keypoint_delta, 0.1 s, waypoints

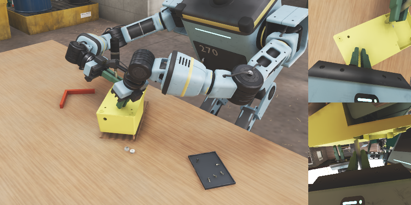R -136 503 1020, 81 35 -46, 46 9 88, 11. L -111 530 892, -36 86 36, 71 0 70, 8. Base. Camera 656, 0 51 86, 100 0 0

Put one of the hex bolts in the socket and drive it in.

R494501492515503525502501507 L500512500504502503498502496 B500500500
